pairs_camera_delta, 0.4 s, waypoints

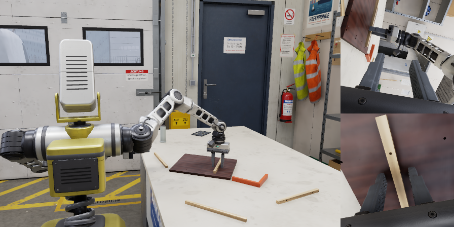R 248 268 1425, 0 98 18, -94 -6 34, 34. L -117 163 1377, 98 -3 22, 1 -99 -17, 40. Base. Camera 1301, 0 -98 -17

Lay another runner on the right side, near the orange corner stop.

R: position x=-1 y=-48 z=-14 grip=+3 | L: position x=+0 y=+0 z=+0
